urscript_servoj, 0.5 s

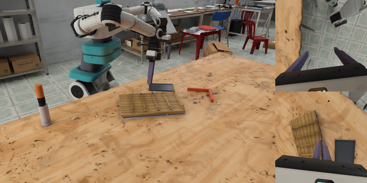R joints 112 31 -123 104 -83 84 -118, 444 -231 86, -1 -34 -94, -7 94 -34, 6. L joints 106 68 -115 122 -91 78 -50, 376 299 62, 0 0 -100, -97 23 0, 116. Torso joints 291. Base. Camera 751 -1279 580, -30 84 -45, 94 34 0
servoj([1.9536, 0.5334, -2.1462, 1.8076, -1.4522, 1.4628, -2.0536]) # right
rq_move(243) # right
servoj([1.8437, 1.1790, -2.0095, 2.1273, -1.5865, 1.3605, -0.8786]) # left
rq_move(24) # left
set_torso([0.291])
set_base([0.000, 0.000, 0.0000])

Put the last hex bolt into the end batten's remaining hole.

servoj([1.8605, 0.6513, -2.1640, 1.5995, -1.1998, 1.6944, -2.7390]) # right
rq_move(255) # right
set_base([0.000, 0.000, -0.0002])
